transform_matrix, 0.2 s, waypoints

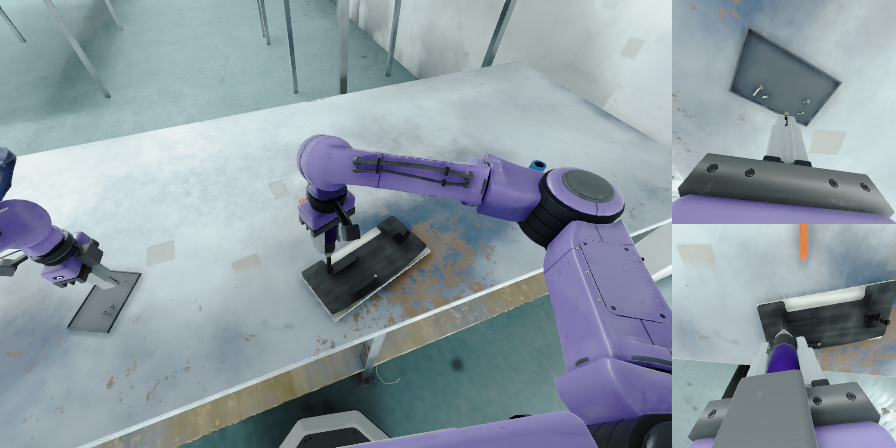R 480 -42 155, 1 0 -100, 50 -87 0, 37. L 500 451 63, 0 -12 -99, 100 7 -1, 2. Base. Camera 124 -10 660, 61 -8 -78, -14 -99 0
right matrix: 0.867 0.498 0.007 0.480 0.498 -0.867 0.002 -0.042 0.008 0.002 -1.000 0.155; gripper: 0.037
left matrix: -0.075 0.997 -0.004 0.500 0.990 0.073 -0.120 0.451 -0.119 -0.013 -0.993 0.063; gripper: 0.002
base: 0.000 0.000 0.000

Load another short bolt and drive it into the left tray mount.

right matrix: 0.867 0.498 0.007 0.480 0.498 -0.867 0.004 -0.042 0.008 0.000 -1.000 0.155; gripper: 0.001
left matrix: -0.357 0.933 0.042 0.494 0.883 0.351 -0.312 0.415 -0.306 -0.075 -0.949 0.065; gripper: 0.005
